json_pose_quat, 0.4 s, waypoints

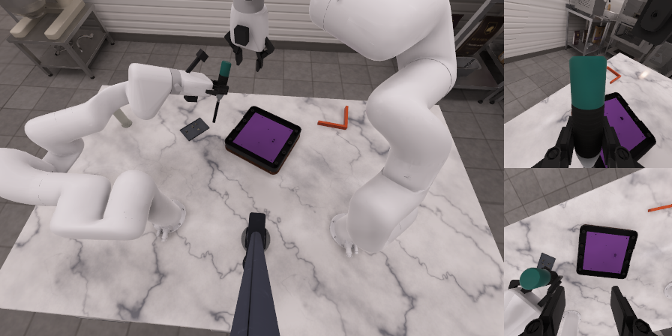R 486 61 354, 0 0 -100, -34 -94 0, 60. L 482 170 242, 44 -76 -48, -77 -60 24, 34. Camera -98 5 787, 44 4 -90, 8 -100 0
{"right": {"position": [0.486, 0.061, 0.354], "rotation": [0.002, -0.985, 0.173, 0.001], "gripper": 0.060}, "left": {"position": [0.482, 0.170, 0.242], "rotation": [0.313, 0.798, -0.323, 0.402], "gripper": 0.034}}

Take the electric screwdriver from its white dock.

{"left": {"position": [0.483, 0.119, 0.237], "rotation": [0.372, 0.697, -0.373, 0.486], "gripper": 0.000}}
